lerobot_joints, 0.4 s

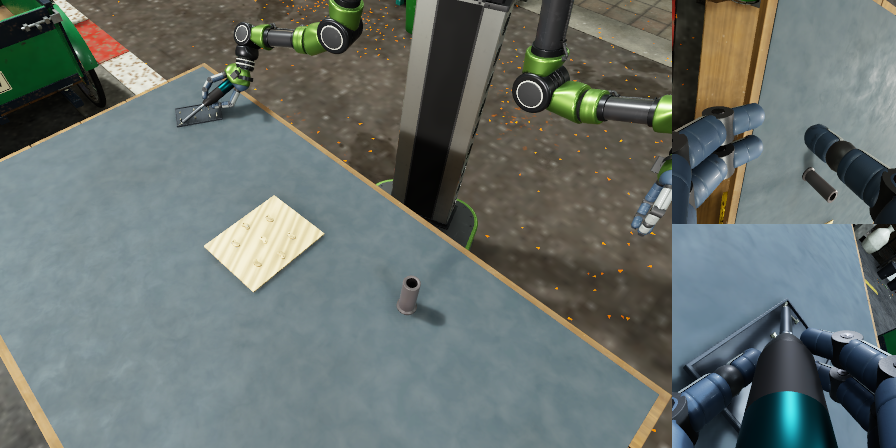R joints 93 4 74 39 -87 -39, 236 -673 57, 76 -49 -43, -8 -72 69, 22, tips 0 -20 145, 12 19 146, -12 18 146. L joints 68 1 112 70 -86 114, 400 541 258, 54 -8 -84, 82 -16 55, 26, tips 0 22 146, 12 -21 147, -12 -21 147. Torso joints 698. Base. Camera 1194 251 992, -56 -28 -78, -44 90 0
{"right_j1.pos": 92.7, "right_j2.pos": 4.4, "right_j3.pos": 73.7, "right_j4.pos": 38.6, "right_j5.pos": -87.3, "right_j6.pos": -39.1, "right_grip.pos": 17, "right_thumb_x.pos": 0.0, "right_thumb_y.pos": -20.5, "right_thumb_z.pos": 144.8, "right_index_x.pos": 11.5, "right_index_y.pos": 18.7, "right_index_z.pos": 146.0, "right_middle_x.pos": -11.5, "right_middle_y.pos": 17.7, "right_middle_z.pos": 146.4, "left_j1.pos": 68.2, "left_j2.pos": 1.4, "left_j3.pos": 111.6, "left_j4.pos": 70.0, "left_j5.pos": -85.9, "left_j6.pos": 114.4, "left_grip.pos": 20, "left_thumb_x.pos": 0.0, "left_thumb_y.pos": 22.1, "left_thumb_z.pos": 145.6, "left_index_x.pos": 11.5, "left_index_y.pos": -20.9, "left_index_z.pos": 146.8, "left_middle_x.pos": -11.5, "left_middle_y.pos": -20.7, "left_middle_z.pos": 146.7, "t1.pos": 698.5, "forward.pos": 0.0, "left.pos": 0.0, "turn_left.pos": 0.0}

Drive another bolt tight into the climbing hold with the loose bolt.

{"right_j1.pos": 91.7, "right_j2.pos": 4.8, "right_j3.pos": 73.0, "right_j4.pos": 38.7, "right_j5.pos": -86.6, "right_j6.pos": -38.5, "right_grip.pos": 5, "right_thumb_x.pos": 0.0, "right_thumb_y.pos": 0.5, "right_thumb_z.pos": 136.7, "right_index_x.pos": 11.5, "right_index_y.pos": 2.3, "right_index_z.pos": 139.4, "right_middle_x.pos": -11.5, "right_middle_y.pos": -0.7, "right_middle_z.pos": 139.3, "left_j1.pos": 68.2, "left_j2.pos": 1.4, "left_j3.pos": 111.6, "left_j4.pos": 70.0, "left_j5.pos": -85.8, "left_j6.pos": 114.4, "left_grip.pos": 21, "left_thumb_x.pos": 0.0, "left_thumb_y.pos": 22.2, "left_thumb_z.pos": 145.6, "left_index_x.pos": 11.5, "left_index_y.pos": -20.2, "left_index_z.pos": 146.8, "left_middle_x.pos": -11.5, "left_middle_y.pos": -20.7, "left_middle_z.pos": 146.6, "t1.pos": 698.6, "forward.pos": 0.0, "left.pos": -0.1, "turn_left.pos": 0.0}
